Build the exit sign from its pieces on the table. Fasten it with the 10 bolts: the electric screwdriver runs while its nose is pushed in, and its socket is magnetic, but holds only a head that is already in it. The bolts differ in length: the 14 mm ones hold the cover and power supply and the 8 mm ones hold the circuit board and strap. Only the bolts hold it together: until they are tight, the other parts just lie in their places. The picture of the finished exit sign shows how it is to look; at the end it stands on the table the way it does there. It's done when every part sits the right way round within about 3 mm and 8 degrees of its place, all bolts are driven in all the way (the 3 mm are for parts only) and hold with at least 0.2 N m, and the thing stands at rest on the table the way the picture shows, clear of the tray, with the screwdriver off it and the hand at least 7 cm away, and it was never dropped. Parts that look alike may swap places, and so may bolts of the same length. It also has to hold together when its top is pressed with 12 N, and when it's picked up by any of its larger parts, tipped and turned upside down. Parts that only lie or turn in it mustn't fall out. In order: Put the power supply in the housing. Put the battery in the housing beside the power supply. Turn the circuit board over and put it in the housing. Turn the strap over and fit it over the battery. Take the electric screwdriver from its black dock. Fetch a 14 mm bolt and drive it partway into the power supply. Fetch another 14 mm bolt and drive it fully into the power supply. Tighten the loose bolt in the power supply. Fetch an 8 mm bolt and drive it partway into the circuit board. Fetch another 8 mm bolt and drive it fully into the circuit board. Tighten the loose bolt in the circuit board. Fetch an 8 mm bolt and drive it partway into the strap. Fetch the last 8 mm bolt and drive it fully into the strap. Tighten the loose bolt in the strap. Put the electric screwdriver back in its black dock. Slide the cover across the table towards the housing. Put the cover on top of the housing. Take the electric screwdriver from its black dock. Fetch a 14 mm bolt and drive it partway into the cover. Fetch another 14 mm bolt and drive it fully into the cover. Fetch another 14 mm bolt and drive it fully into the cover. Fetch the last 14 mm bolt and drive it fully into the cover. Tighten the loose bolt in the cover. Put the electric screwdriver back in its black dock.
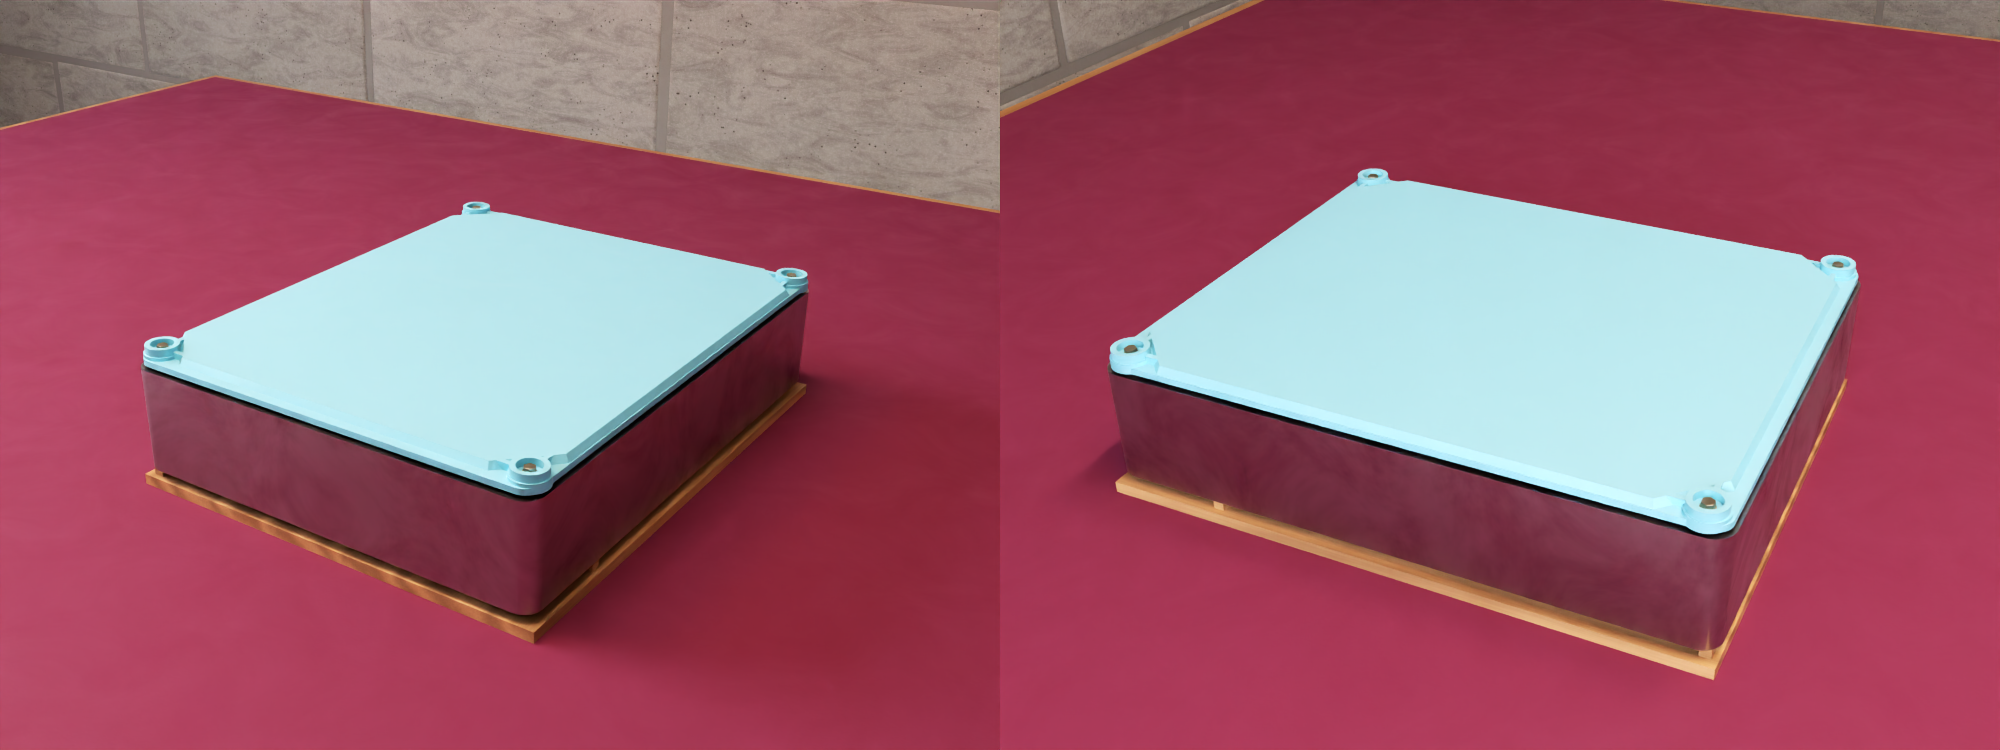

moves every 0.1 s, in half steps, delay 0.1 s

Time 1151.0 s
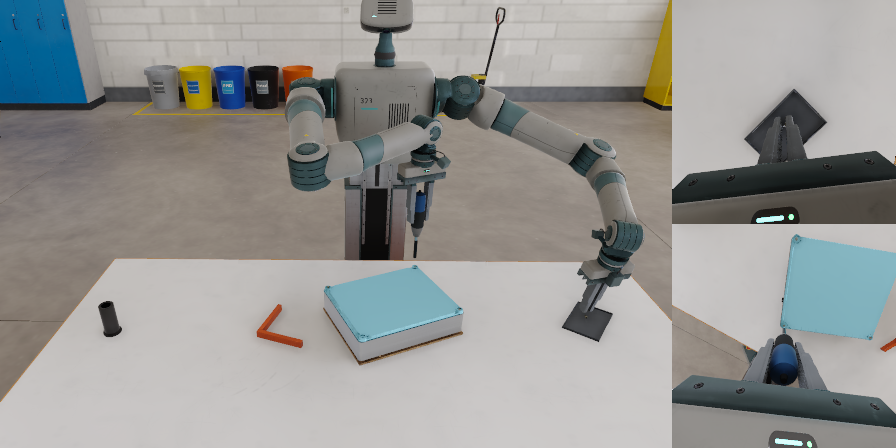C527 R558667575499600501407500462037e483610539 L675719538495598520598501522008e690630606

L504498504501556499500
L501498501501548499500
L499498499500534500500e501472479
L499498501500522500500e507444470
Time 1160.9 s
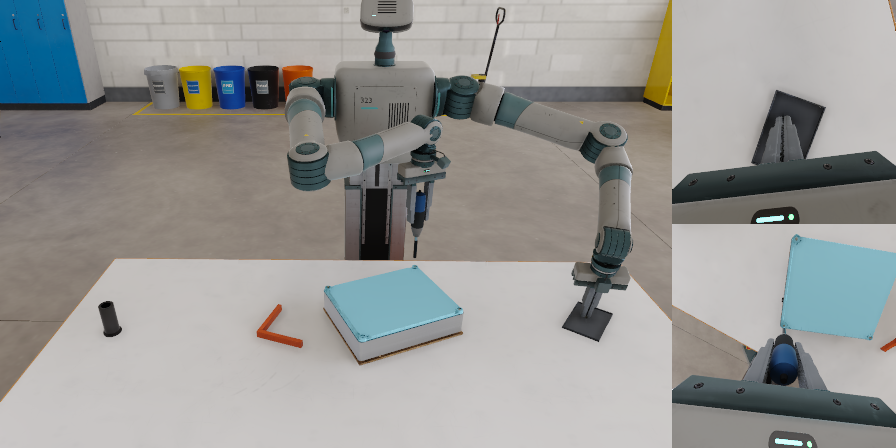C527 R558667575499600501407500462037e483610539 L676724539504598520598500480002e690616598

hold
L499498501500500500506
hold
hold
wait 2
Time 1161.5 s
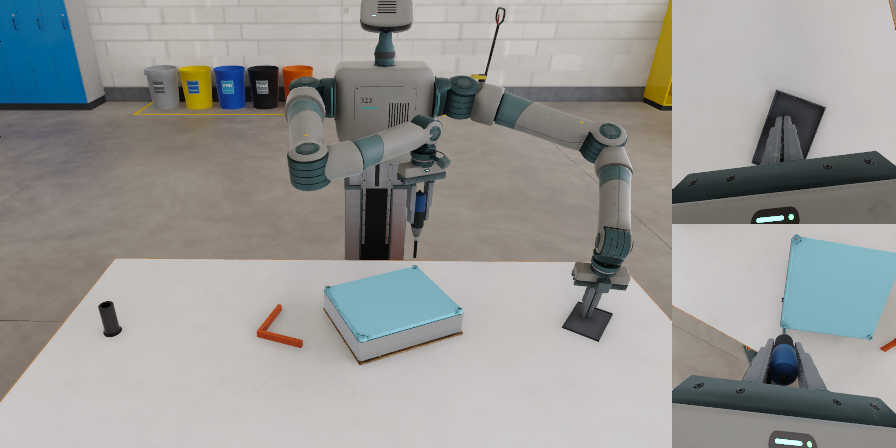C527 R558667575499600501407500462037e483610539 L676724539503598520598501480002e690616598

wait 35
L497496503
R499490501 L497482503499496499500
R499482501e499474496 L494462503500488500500
R499476496e496452493 L483452497499468501500
R498472484e491446494 L466454489500446503500e500486494
R500476472500498500500 L452464483501430504500
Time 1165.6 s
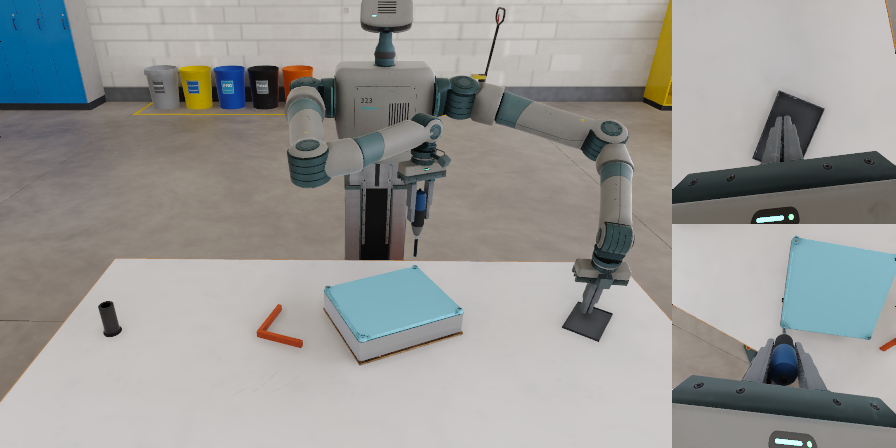C527 R558665575500600501407500462037e483607538 L676720539502598520599500487002e691614599

R501482459 L445468479504422504500
R502490452 L442472476504420504500
R501492448499498499500 L442472476507420504500
R501492448 L442472476509420506500
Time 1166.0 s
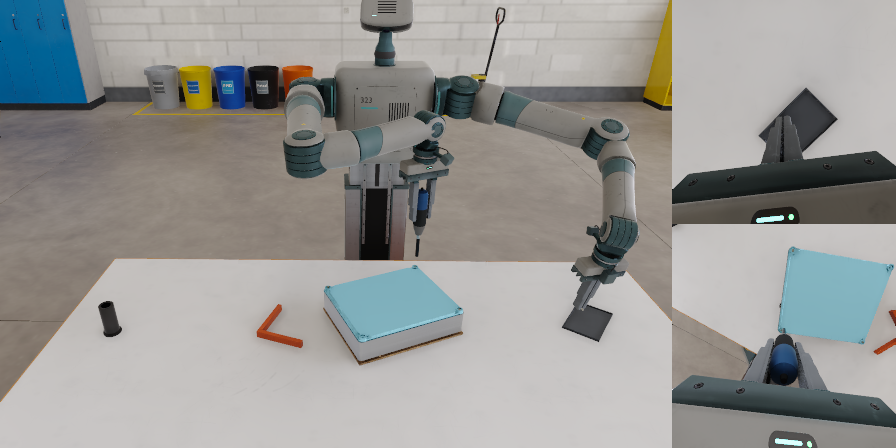C527 R559662569499600502408500462037e480602537 L667715535491597520595502530002e691613597

R502492446499498499500 L440472478511420506500
R502490446500498500500 L440472478513420504500e490500482
R504490445 L440474478516422504500
R504490445499498501500 L439480476517422506500
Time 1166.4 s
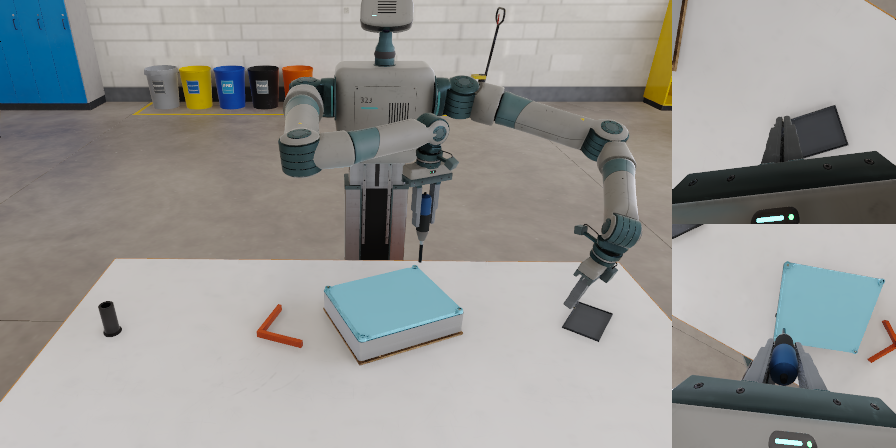C527 R560662559500600502408500460037e478601537 L658711531479596519572502570002e690614595

R502492443497498500500 L436486476520422506500
R504492445 L438492478523422505500
R502494446499498499500 L439494476524424507500e481510473
R504492448 L439494474527424507500
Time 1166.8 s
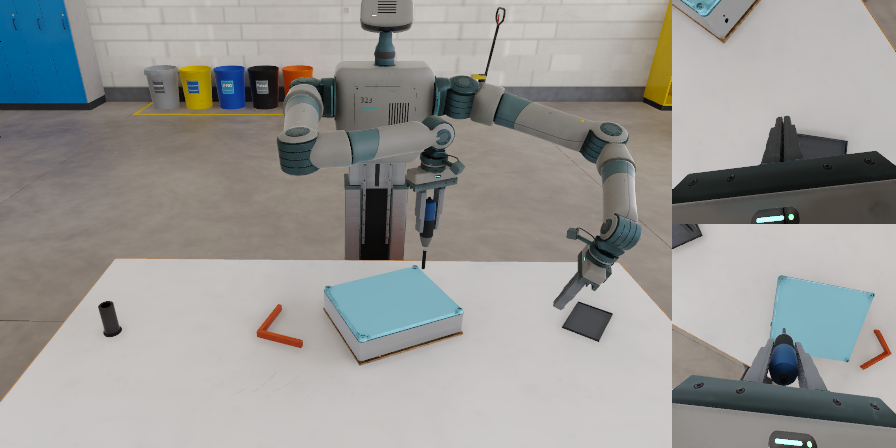C527 R561661549499600501409500459037e477600537 L648708527468593518533494594002e688615593

R502490446500496500500 L438494472528426508500
R502490446 L436494474531426508500
R504488448 L435494475534428508500
R504488448499498499500 L438494475535428507500
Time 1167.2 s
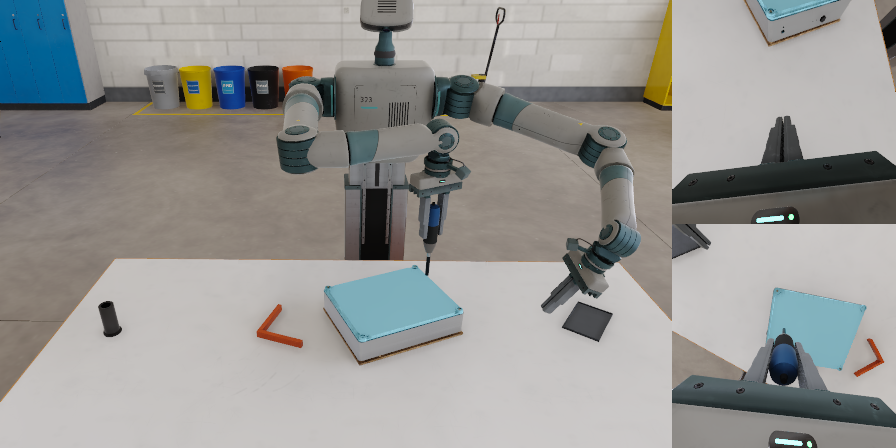C527 R562660540499600502409500458037e477599537 L637708522456588516491478597002e685616589

R505488446 L439496476538430507500e477514472
R505490446499498499500 L439496476540430508500
R504490448 L438496475541432510500
R502492446 L438496475544432510500
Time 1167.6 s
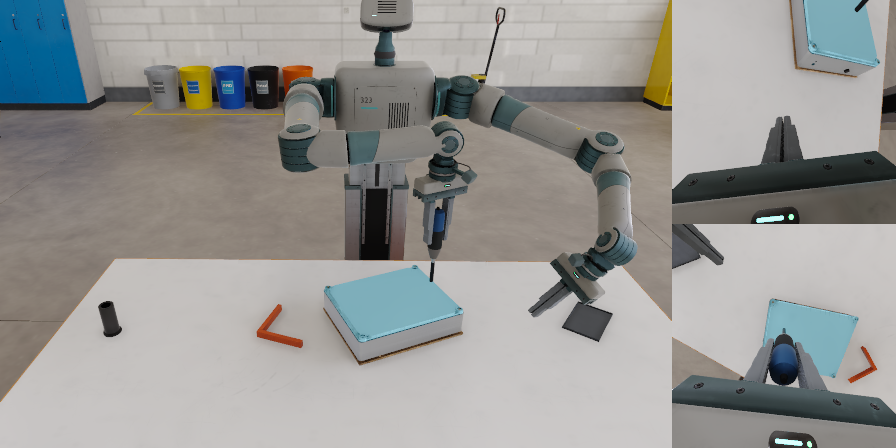C527 R563659530500600502410500457037e479598537 L627707517446583515455457578002e682619585

R502492446497498500500 L438496475547434510500
R502492446 L436494474547436510500e470516471
R502490446 L436492474548438511500
R502490446500498500500 L436492474551438511500
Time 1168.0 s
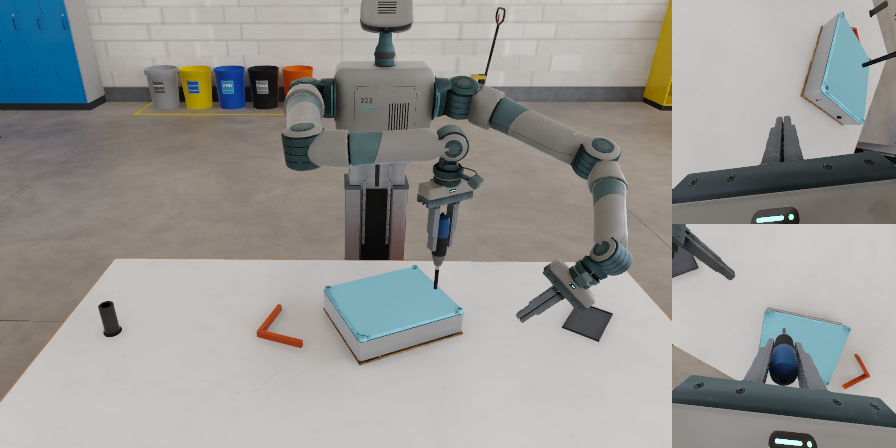C527 R564658521499600501410500456037e481597537 L617707513436576513434437542002e678622581

R504490445 L439492474552440510500
R502490443500496500500 L439492474554442511500
R501490445 L440492475555444512500
R501490448 L439492476557446514500e464518471
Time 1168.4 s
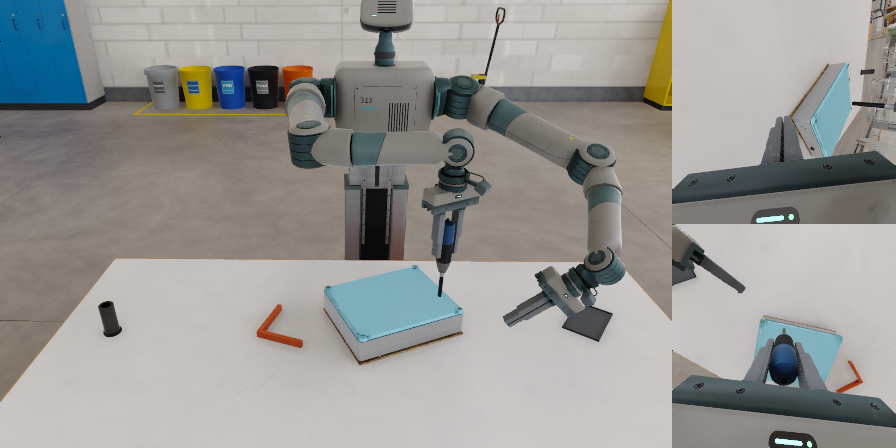C527 R565657511499600502411500455037e484596537 L607706507427568510432427496002e673624576

R501490448499498499500 L438492475558446512500e463528475
R502492449 L438492475561448512500
R504492450499498499500 L438492475562450514500e460552486
R503496458497498500500 L438490475564452515500e457558489
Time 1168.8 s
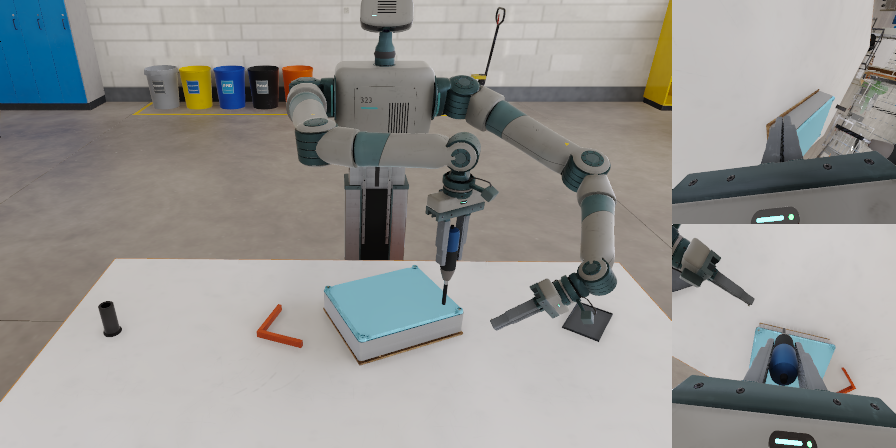C527 R565657502500600502411501454037e489594538 L597705503419558508446431452002e668628573

R501500465497498500500 L439490476564454515500e455562492
R500506477 L438490475567456515500e450558488
R498512487 L436492476567458515500e448556488
R499514496 L436492476568460516500e443556486
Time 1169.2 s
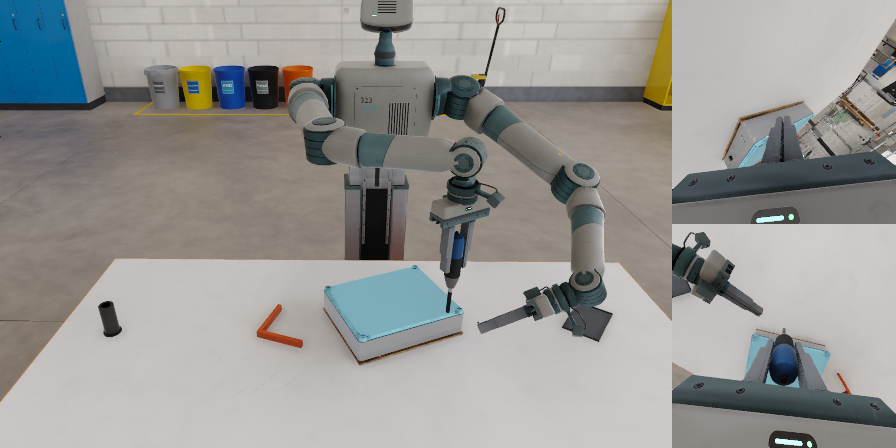C527 R566657495499600502412500452037e493594538 L587704498413548505469453417002e662637571

R499512499 L438492478568462516500e442552488
R499508501 L436494485559470514500e448548490
R499506504 L433494493545476511500
L439496499527486507500
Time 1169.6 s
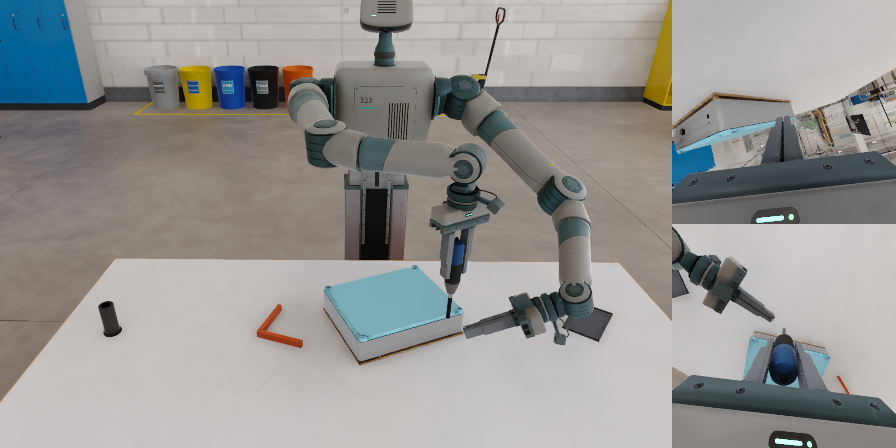C527 R566660494500600501412500453037e494596539 L576703493408538503492487401002e654645570

R499500504 L452494500513492504500
L467496502
L482498502
L490498501
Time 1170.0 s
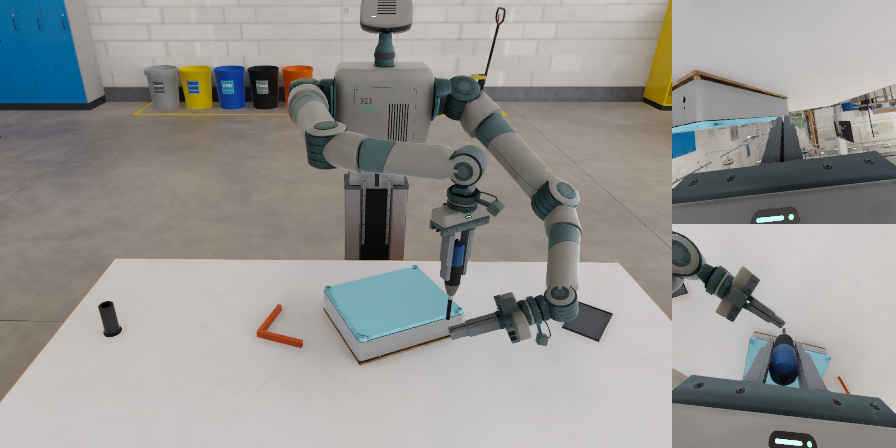C527 R566661494500600501412500453037e494596539 L568703493406535502498500400002e651649570

R497496506
hold
hold
R497496503
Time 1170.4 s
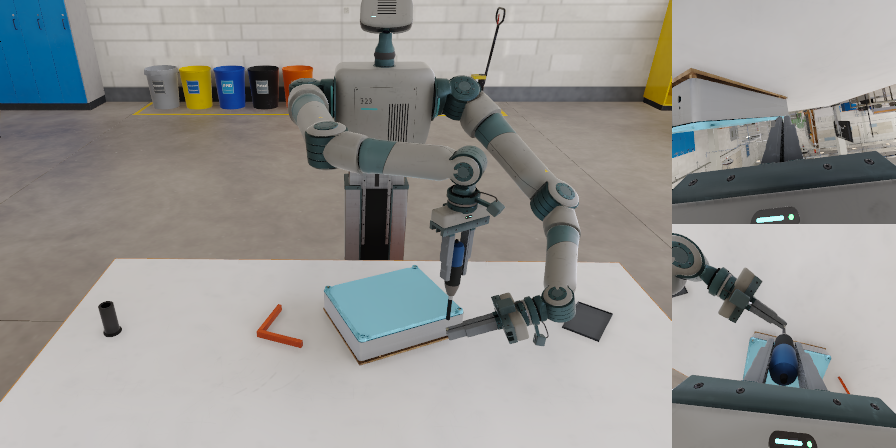C527 R566661494499600501412500453037e494597539 L567703493406534501498500400002e651649570

hold
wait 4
L499496504501500499500
hold
hold
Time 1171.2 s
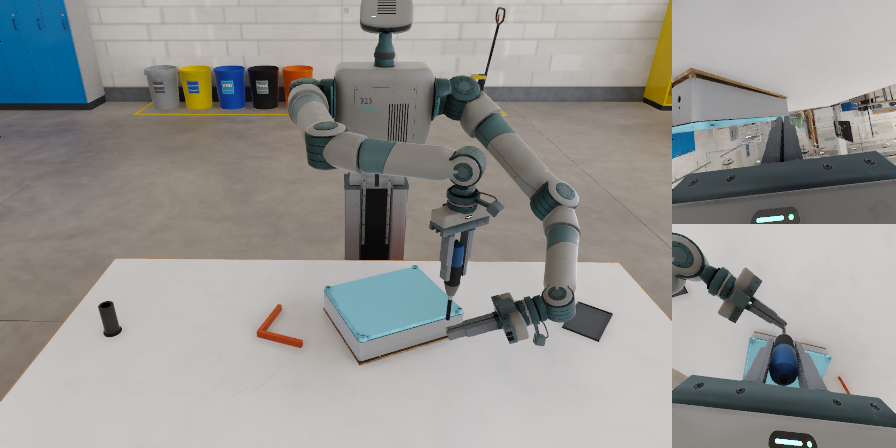C527 R566662494500600501412500453037e494597539 L567703493406535502498500400002e651649569

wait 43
R497496503
R497500503
R497506500
R499510499
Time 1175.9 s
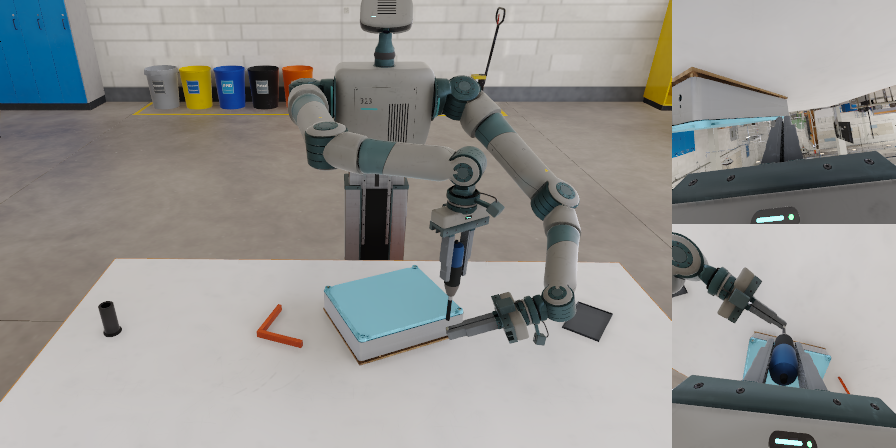C527 R566662494500600501412500453037e494597539 L567703493406535502498500400002e651649569

R499512499
R497512500
R499510501
R499508501
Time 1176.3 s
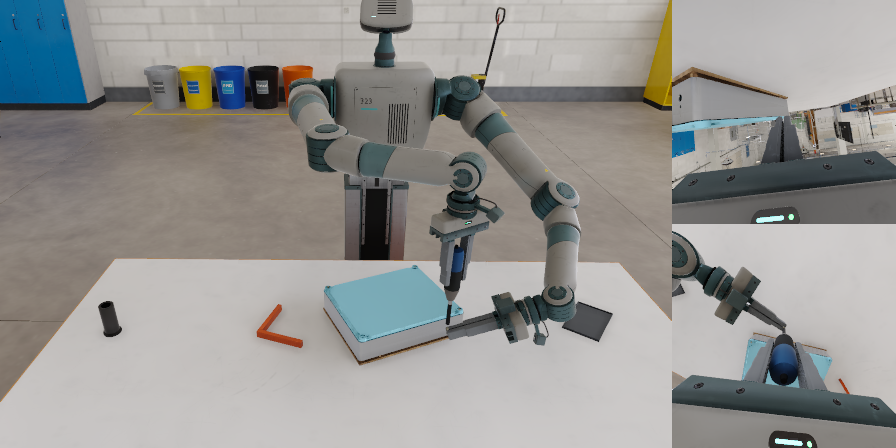C527 R566665493500600501412500452037e494598539 L567703493406535502498500400002e651649569

R499506501
R496504501
R496502501 L499496501
hold
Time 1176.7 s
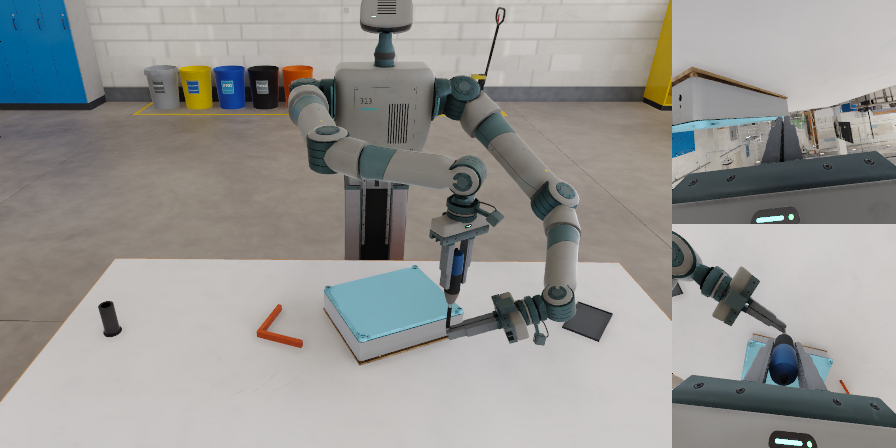C527 R566667493500600501412500453037e495599539 L567703493406535502498500400002e651649569

R497498503
R497498503
hold
R500496503
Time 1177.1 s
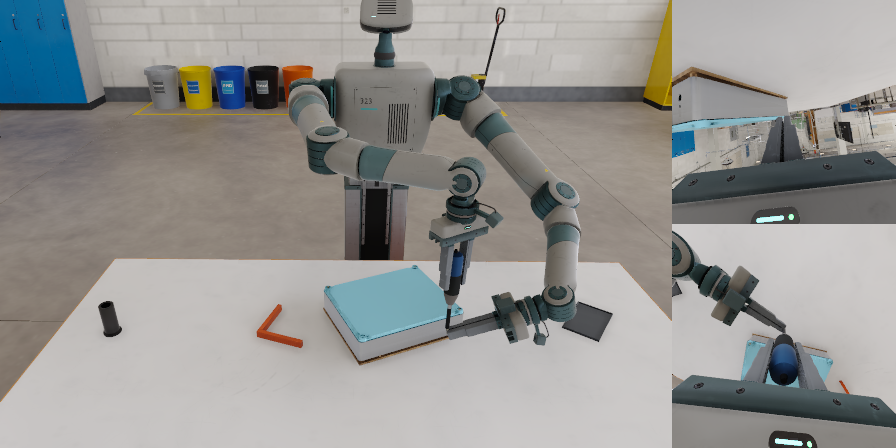C527 R566667493500600501412500453037e495600539 L567703493406535502498500400002e651648569

R500496503
R501496504
R499496507
hold
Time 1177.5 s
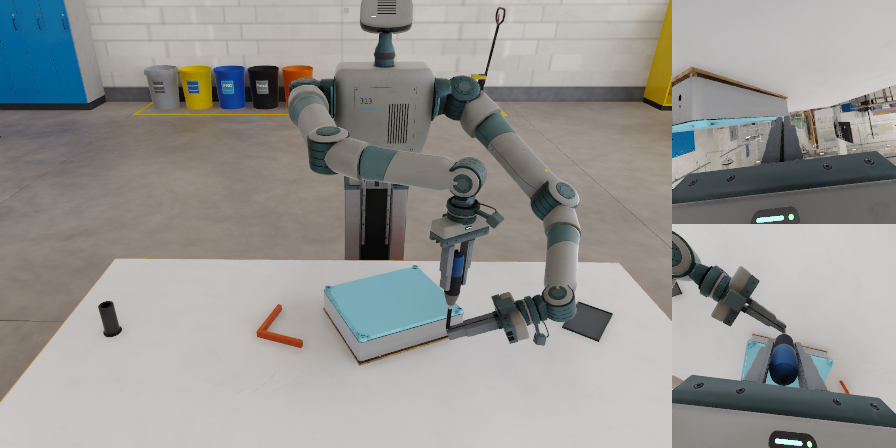C527 R567667493499600501412500453037e495600539 L567703493406535502498500400002e651648569

R494496506
R493496504
hold
R494496503
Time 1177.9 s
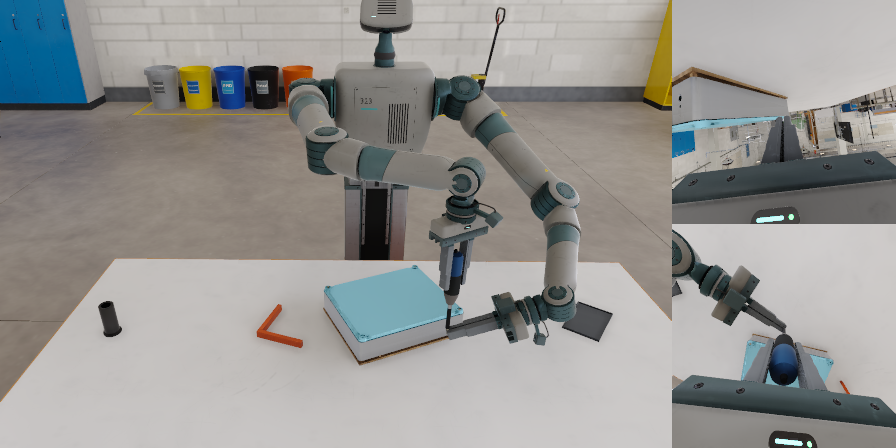C527 R566667493500600501412500452037e494600539 L567703493406535502498500400002e651648569

R496496501
R497496500
R500496500
R501496501
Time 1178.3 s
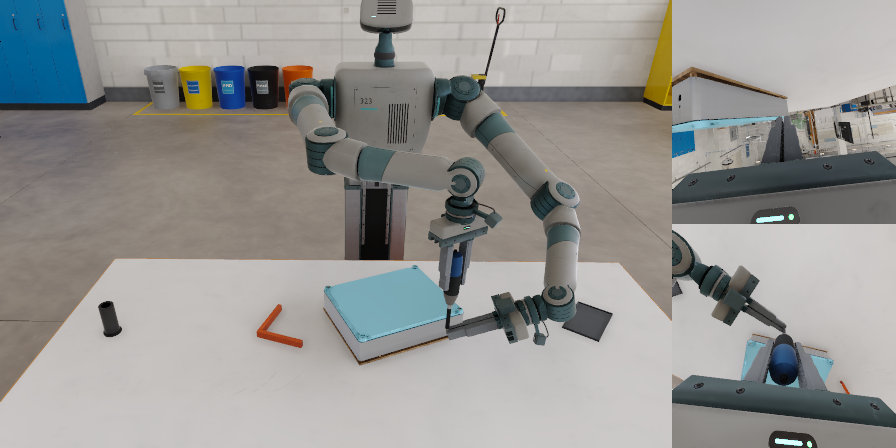C527 R566667493500600501412501452037e494600539 L567703493406535502498500400002e651648569

R501496504
R500496506
hold
R496496504
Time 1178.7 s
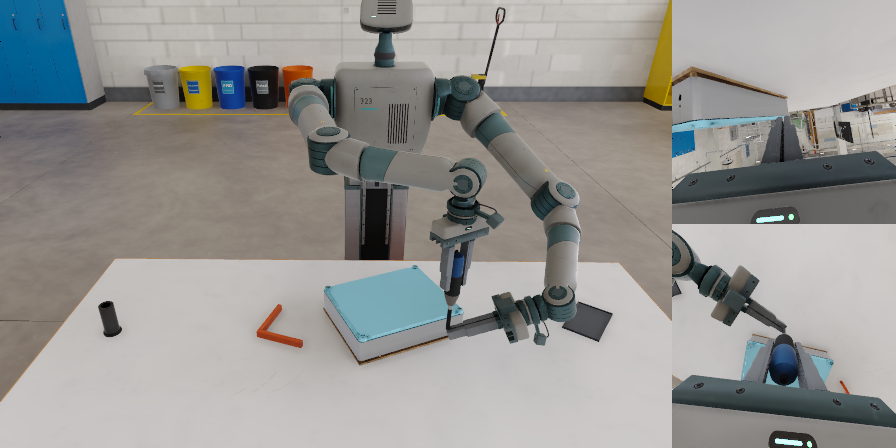C527 R567668493499600501412500453037e495600539 L567703493406535502498500400002e651648569

hold
hold
R497496503
R497496503
hold
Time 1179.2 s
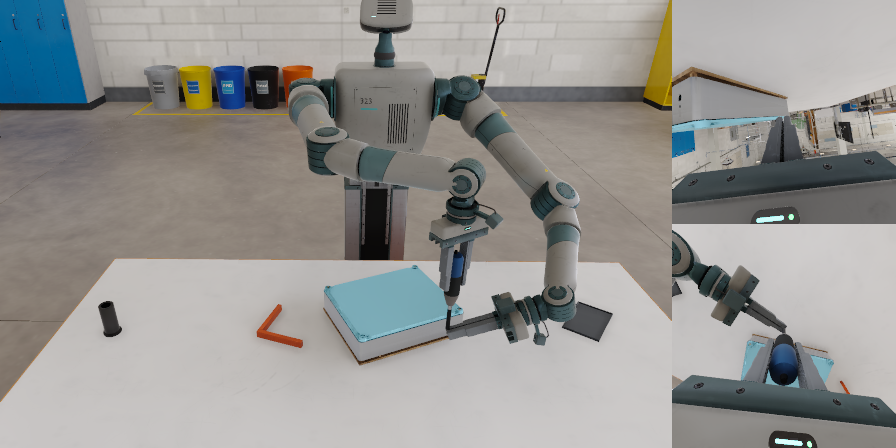C527 R567668493500600501412500452037e495600539 L567703493406535502498500400002e651648569

hold
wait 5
L499496504500500500515
L497498503500500500506
L497498503500500500497
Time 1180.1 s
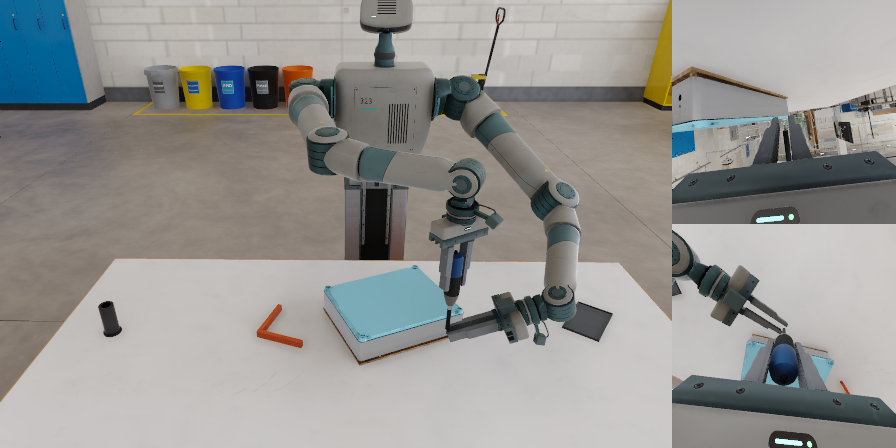C527 R566668493500600501412500453037e495600539 L567703493406535502498500400017e651648569

hold
hold
L499498504500500500497
hold
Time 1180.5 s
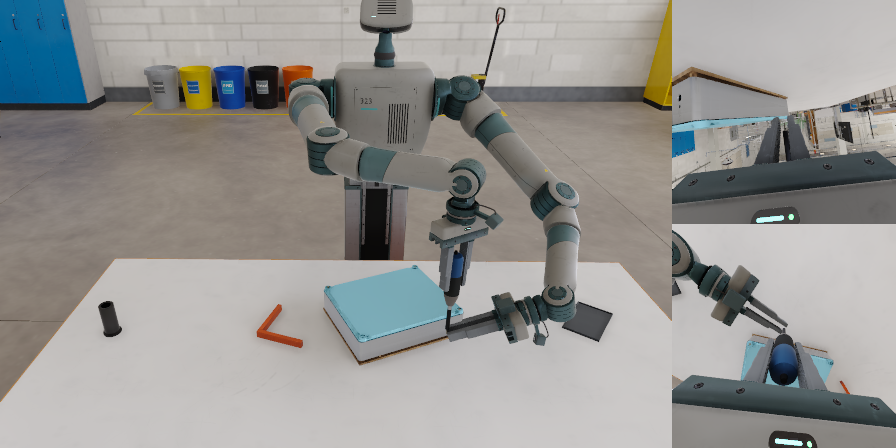C527 R566668493500600501412500453037e495600539 L567703493406535502498500400012e651649569

R497488503 L499498504500500500497
R497476503
R497464503
R496458504
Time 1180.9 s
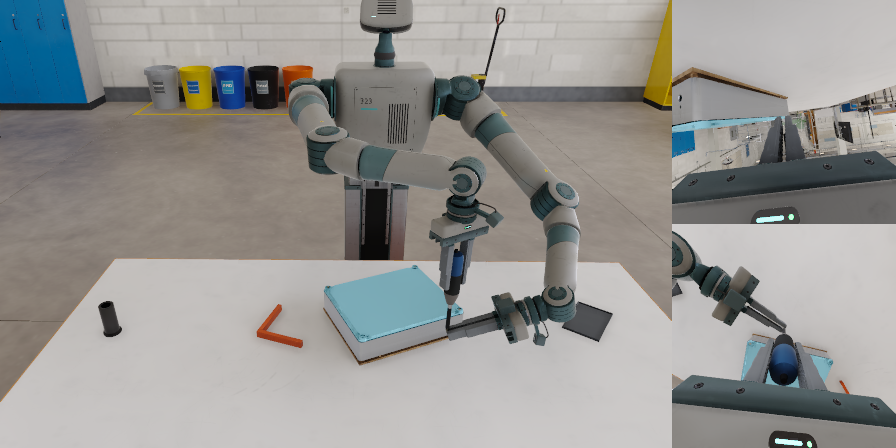C527 R566666493500600501412500452037e495600539 L567703493406535502498500400005e651649569

R494464503
R496476501 L499496501
hold
hold
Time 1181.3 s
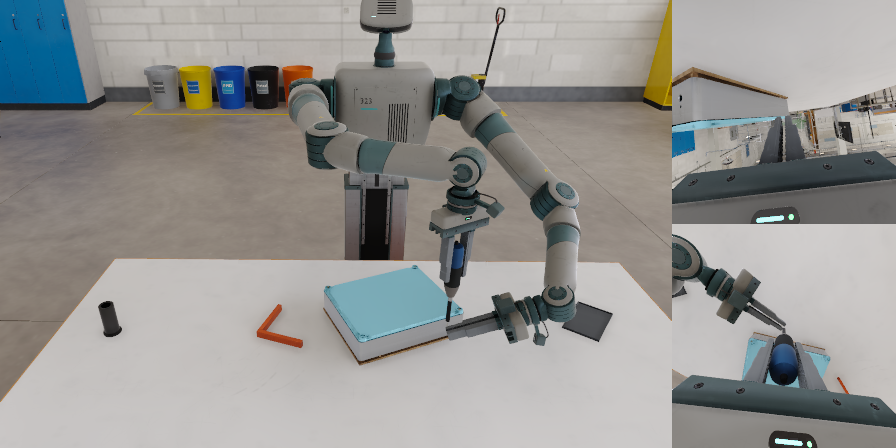C527 R566662493500600501412500453037e494597539 L567703493406535502498500400005e651649569

hold
hold
hold
hold
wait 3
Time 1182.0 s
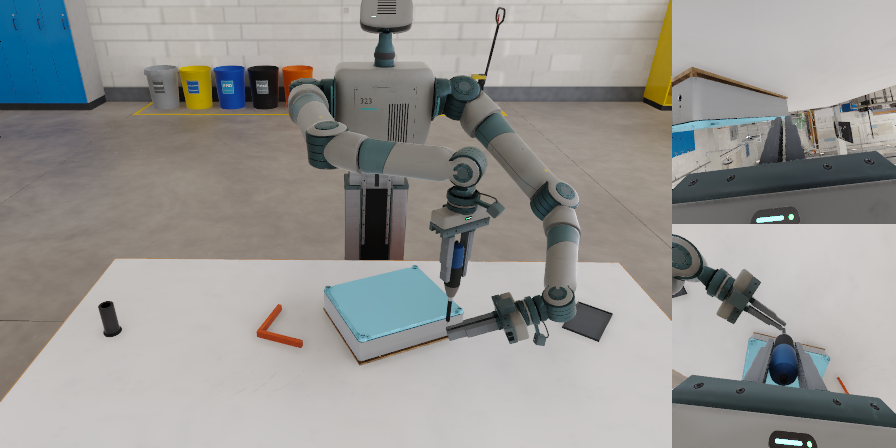C527 R566662493500600501412500453037e494597539 L567703493406535502498500400005e651649569

hold
hold
hold
hold
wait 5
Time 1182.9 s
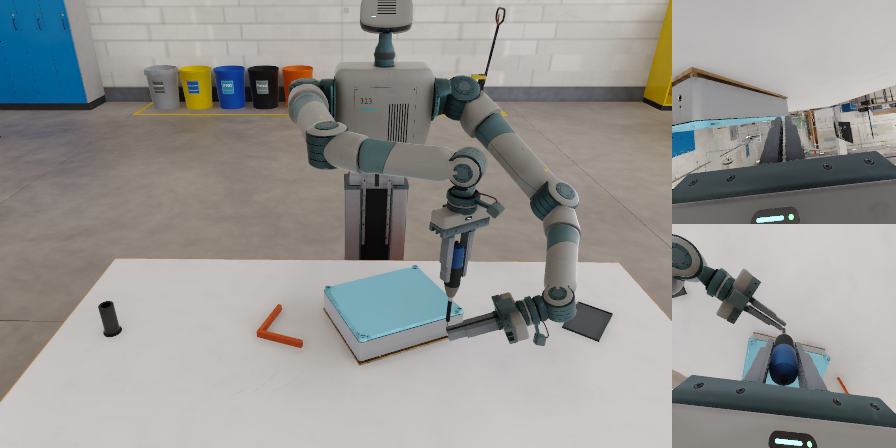C527 R566662493500600501412500453037e494597539 L567703493406535502498500400005e651649569

hold
hold
hold
hold
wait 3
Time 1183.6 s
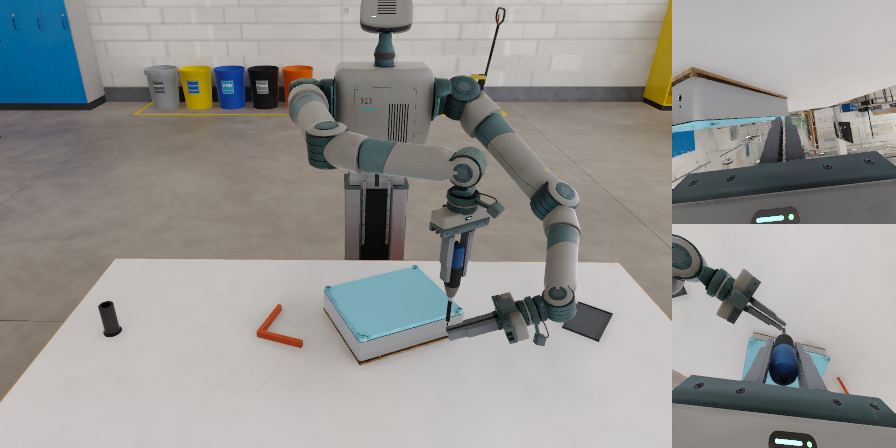C527 R566662493500600501412500453037e494597539 L567703493406535502498500400005e651649569

hold
hold
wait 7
R489494506 L517498503
R477494506 L544498504499500499500
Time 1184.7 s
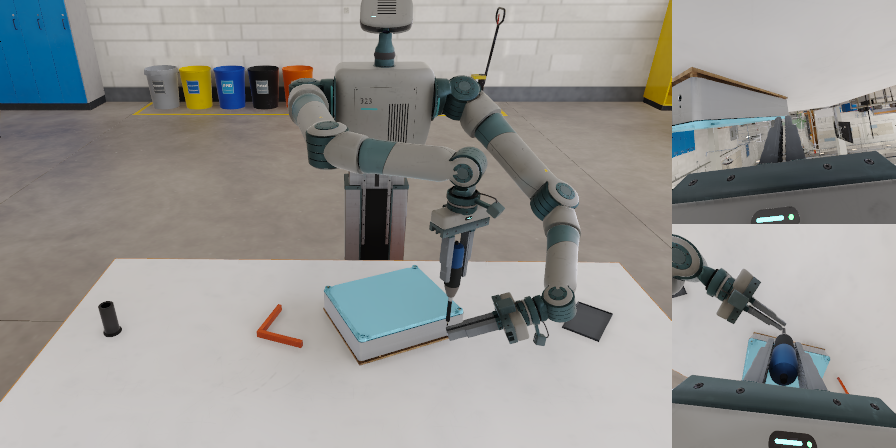C527 R566662493500600501412500452037e494597539 L567703493406535502498500400005e651649569

R460494506500502500500 L574490514494502489500
R446494506 L591480528491504477500
R436496508500504500500 L594466545488506466500
R431498508500504500500 L590460560487506462540
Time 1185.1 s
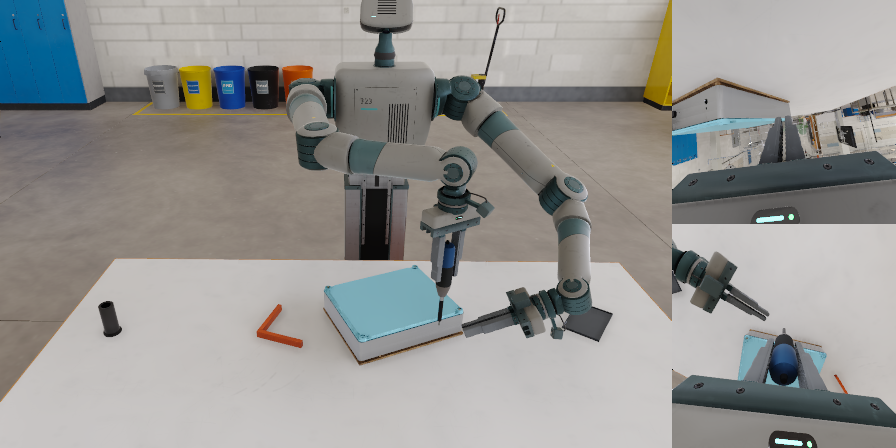C527 R560661493499600501412500453037e489597538 L579702495409542502497498400005e657646572

R427498506500504500500 L584456572487508459540e599412550
R425498505503504500500 L581456577487510459536
R425498505503504500500 L581454577488510458500
R425498505500506500500 L583452576488512458500
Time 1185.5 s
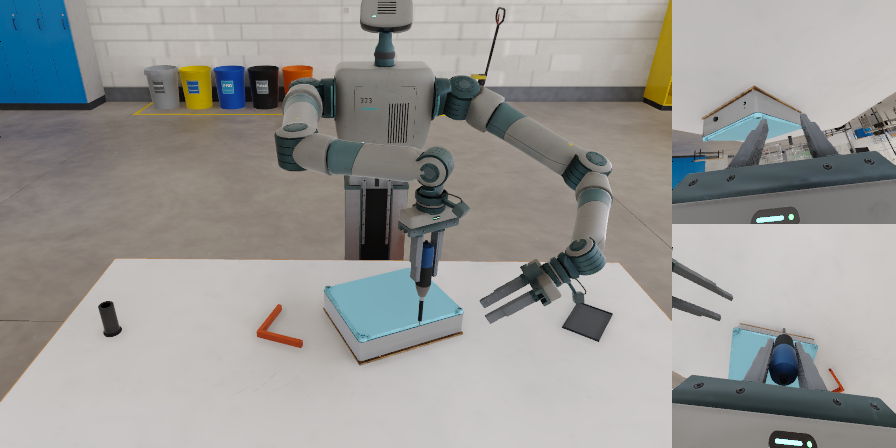C527 R548662494500600501411500455037e476597537 L594695506422562501491491401060e675631581

R425498505 L584450577488512458500
R425498505500504500500 L585448579490512459500
R424498506500504500500 L585448579491512458500
R424498506500504500500 L585448576493514456500
